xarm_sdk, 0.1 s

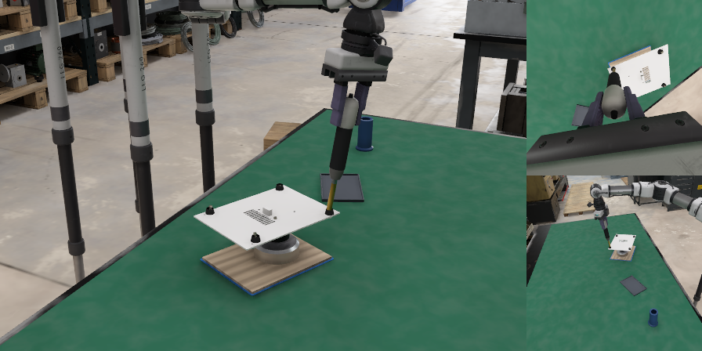R 754 -368 282, -11 -11 -99, -49 -86 15, 33. Base. Camera 1157 -1436 670, -43 81 -40, 88 47 -1
arm.set_servo_cartesian([753.7, -367.5, 282.2, 171.2, 2.2, -30.3])
arm.set_gripper_position(259)
base.move(0.0, 0.0, 0.0)

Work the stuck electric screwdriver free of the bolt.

arm.set_servo_cartesian([754.3, -368.3, 271.6, 170.4, 2.2, -30.2])
arm.set_gripper_position(0)
